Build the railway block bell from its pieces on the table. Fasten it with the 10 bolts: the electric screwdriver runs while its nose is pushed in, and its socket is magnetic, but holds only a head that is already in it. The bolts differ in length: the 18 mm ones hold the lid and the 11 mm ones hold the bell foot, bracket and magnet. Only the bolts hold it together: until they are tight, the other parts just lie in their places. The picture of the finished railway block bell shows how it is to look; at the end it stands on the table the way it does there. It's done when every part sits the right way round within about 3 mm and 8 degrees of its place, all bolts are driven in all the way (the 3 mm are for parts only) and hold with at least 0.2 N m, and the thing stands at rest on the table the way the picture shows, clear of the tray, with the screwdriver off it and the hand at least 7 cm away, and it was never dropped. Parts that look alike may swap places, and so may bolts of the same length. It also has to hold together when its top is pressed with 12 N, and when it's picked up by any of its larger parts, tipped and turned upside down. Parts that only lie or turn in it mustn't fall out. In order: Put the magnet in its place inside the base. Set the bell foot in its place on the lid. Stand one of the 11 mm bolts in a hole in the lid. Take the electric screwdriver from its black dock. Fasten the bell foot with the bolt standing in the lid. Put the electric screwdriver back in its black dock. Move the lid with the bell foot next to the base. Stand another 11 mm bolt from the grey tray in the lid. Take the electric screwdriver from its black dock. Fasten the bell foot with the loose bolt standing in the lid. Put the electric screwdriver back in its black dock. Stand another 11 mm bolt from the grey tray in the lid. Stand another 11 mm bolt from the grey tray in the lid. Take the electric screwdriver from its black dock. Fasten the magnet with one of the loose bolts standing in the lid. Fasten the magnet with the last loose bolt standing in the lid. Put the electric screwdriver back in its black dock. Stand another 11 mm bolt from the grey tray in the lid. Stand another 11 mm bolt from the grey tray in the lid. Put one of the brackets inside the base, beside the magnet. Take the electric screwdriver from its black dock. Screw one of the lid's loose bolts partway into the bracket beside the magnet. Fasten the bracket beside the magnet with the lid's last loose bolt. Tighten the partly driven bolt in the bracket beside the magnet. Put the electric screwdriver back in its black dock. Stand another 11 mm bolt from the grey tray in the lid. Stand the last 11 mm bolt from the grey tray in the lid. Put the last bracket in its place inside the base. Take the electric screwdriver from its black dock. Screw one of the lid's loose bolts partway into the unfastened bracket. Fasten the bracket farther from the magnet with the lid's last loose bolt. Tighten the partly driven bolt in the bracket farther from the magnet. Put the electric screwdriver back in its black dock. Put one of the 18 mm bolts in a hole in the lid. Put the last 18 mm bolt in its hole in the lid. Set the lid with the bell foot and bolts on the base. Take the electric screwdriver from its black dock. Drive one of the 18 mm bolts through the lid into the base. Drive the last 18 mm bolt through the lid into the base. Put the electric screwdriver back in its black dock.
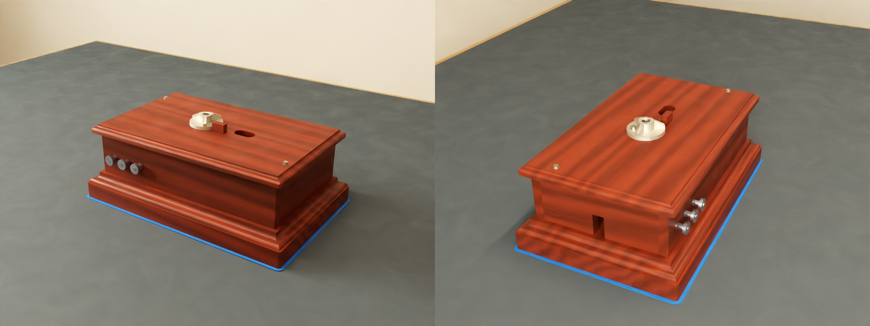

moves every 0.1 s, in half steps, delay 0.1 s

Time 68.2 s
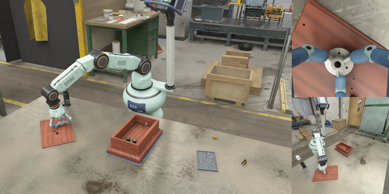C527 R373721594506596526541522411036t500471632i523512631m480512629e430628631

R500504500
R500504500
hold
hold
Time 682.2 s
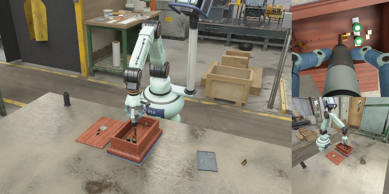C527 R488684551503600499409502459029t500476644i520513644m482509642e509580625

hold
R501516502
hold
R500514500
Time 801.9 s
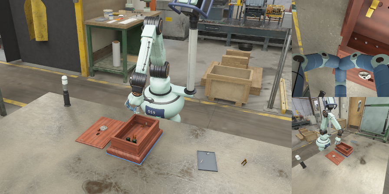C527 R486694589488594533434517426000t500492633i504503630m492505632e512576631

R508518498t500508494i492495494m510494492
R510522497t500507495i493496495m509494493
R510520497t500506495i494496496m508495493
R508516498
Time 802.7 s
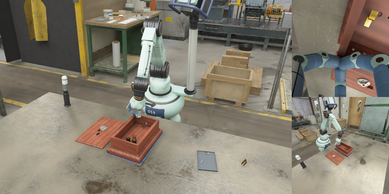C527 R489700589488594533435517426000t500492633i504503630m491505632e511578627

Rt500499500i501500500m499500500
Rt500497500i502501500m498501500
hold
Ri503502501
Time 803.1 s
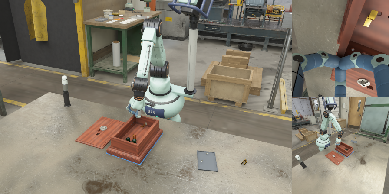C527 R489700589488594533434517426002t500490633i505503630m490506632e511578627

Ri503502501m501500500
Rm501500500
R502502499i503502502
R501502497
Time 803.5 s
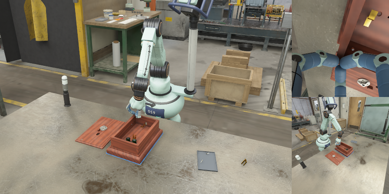C527 R489700589488594533434517426005t500489633i508505631m490506632e511578627

R501500497
hold
R501500497
hold
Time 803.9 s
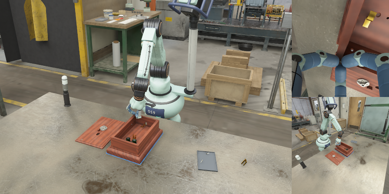C527 R489700588488594533435517426006t500489633i509506632m491506632e512579627

hold
hold
R501500497
hold
hold
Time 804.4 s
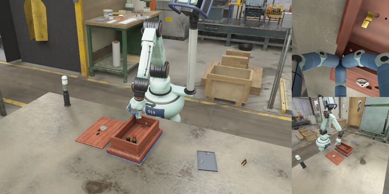C527 R489700588488594533434517426006t500489633i509506632m491506632e512579627

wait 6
R500504500
R500506500
R500506500
hold
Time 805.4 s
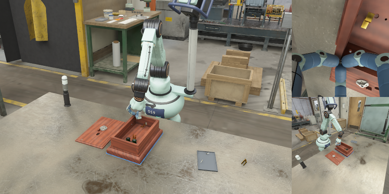C527 R489701588488594533435517426007t500489632i509506632m490506632e511579626

Rm499500500
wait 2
Rt500504500i496498500m504498500
hold
Rt500504500i496497500m504498500
R500502500t500504500i496497500m504498500
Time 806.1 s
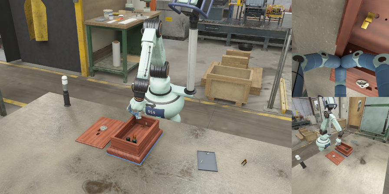C527 R489701588488594533435517426001t500492632i507504633m493504632e511579626

Rt500501499i498498498m502499498
R500504500499500498500t500503497i496497495m504497496
Ri496497495
Rt500503498
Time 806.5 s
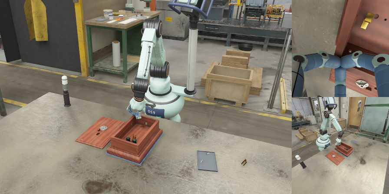C527 R489701588489594532435517426000t500492632i507504632m493504632e511579626

Ri496497497
Rt500502499m504498498
hold
R500500500
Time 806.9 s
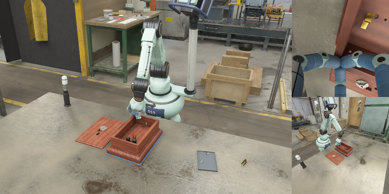C527 R489701588489594532435517426000t500492632i506504632m493504632e511579626

R501494502
R501486502
R500476500t500503498i495497496m504498497
R498466501
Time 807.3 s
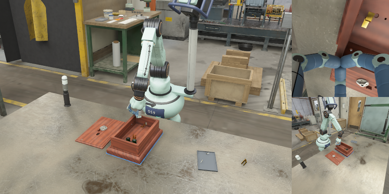C527 R489698588489594532435517426000t500492632i507504633m493504632e512578628

R476464514500496500500
R446466531500492500500m505497496
R427484546500490500500t500504498i494496495
R418504550500488500500i493496494m506496495
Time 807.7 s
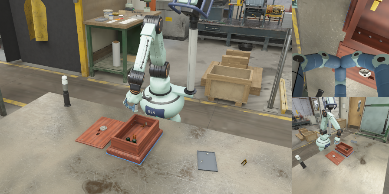C527 R479691594488594531439517423000t500492632i507504633m493504632e511574635

R422528546501488502500
R431548537501488502500t500504497
R449566528500488500500
R470574515500490500500m506496496
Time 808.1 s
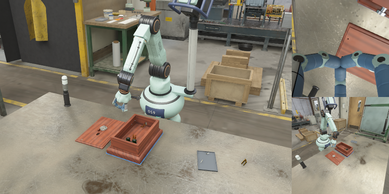C527 R463703603486594530446518417000t500492632i507504633m493504632e505577633

R488570508501494502500
R496560504499496503500
R499544503
R499530503
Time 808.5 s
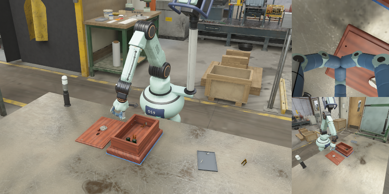C527 R462714604484594529448517416000t500492632i507504633m493504632e500583626

R500516500500498500500
R500506500
hold
R500500500
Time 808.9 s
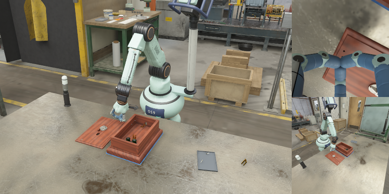C527 R462716604484594529449517416000t500492632i507504633m493504632e499584624

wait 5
Ri492496494
Ri493496494m506496495
R500506500
R501512502
R501514502
R501510502501500502500
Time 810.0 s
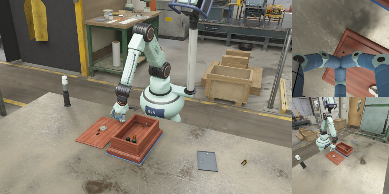C527 R462718604484594529449517416000t500492632i507504633m493504632e498585623

R500506500
hold
hold
hold
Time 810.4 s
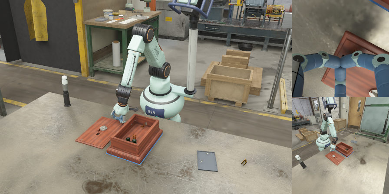C527 R462719604483594530449517416000t500492632i507504633m493504632e498585622

hold
hold
R502500499
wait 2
R500504500
hold
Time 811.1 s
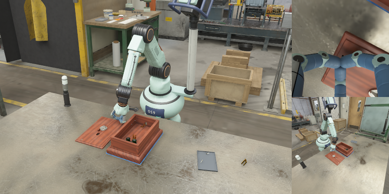C527 R462720604483594530449517416000t500492632i507504633m493504632e498586622

R500504500
hold
R500504500
hold
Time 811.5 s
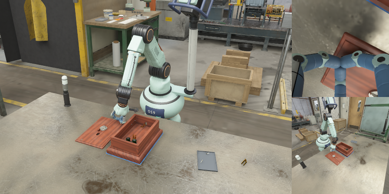C527 R462720604483594530449517416000t500492632i507504633m493504632e498586622

R500502500
R500502500
hold
hold
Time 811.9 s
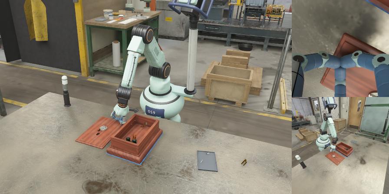C527 R462721604483594530449517416000t500492632i507504633m493504632e497586621

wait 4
Rt500503498i495497496m504497497
Rt500501499i499499499m501499499
Rt500499500i501501500m499501500
Rt500496500i503502500m497502500
Rt500495500i504503500m496503500
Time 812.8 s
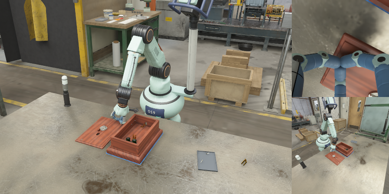C527 R462721604483594530449517416002t500491632i507504633m492505632e497586621

Ri505503500
hold
Rt500499501i502501500m498501501
Rt500495501i505502500m495502501
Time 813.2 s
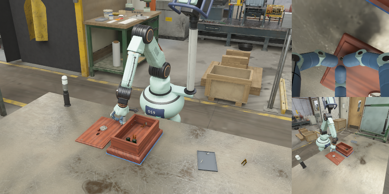C527 R462721604483594530449517416010t500487632i512507632m489507632e497586621

R500498500i505503501
R500496500i505503500
R500496500
Ri501500500
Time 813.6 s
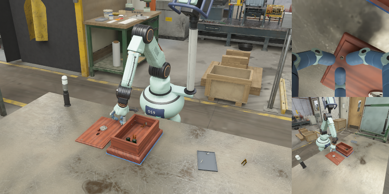C527 R462720604483594530449517416020t500482633i516510632m485509633e498586622

Ri499499500
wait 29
R500496500
R501484502
R501468502
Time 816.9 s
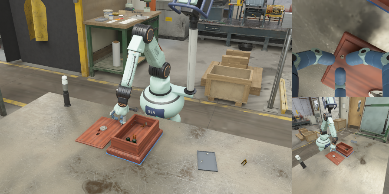C527 R462719604483594530449517416020t500482633i516509632m484509633e498585623

R500446500
R497434499
R497440499
R497448499
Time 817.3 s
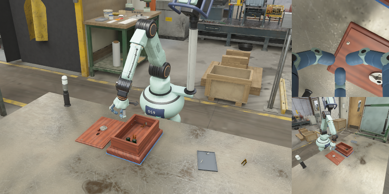C527 R462704604483594529449517416020t500482633i516509632m484509633e503578631

R500462500
R500476500
R500488500
hold
